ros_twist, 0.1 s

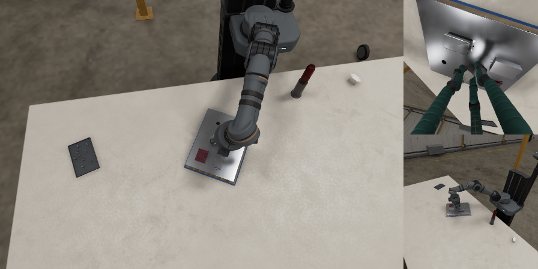R 562 -263 47, -30 -17 -94, 82 47 -34, 28. Base. Camera 935 -365 1002, -40 4 -92, 14 99 -2

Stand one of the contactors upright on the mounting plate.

twist: {linear: {x: 0.000, y: 0.000, z: 0.020}, angular: {x: 0.00, y: 0.00, z: 0.00}}
gripper: {position: 0.021}
cmd_vel: {linear: {x: 0.000, y: 0.000}, angular: {z: 0.00}}
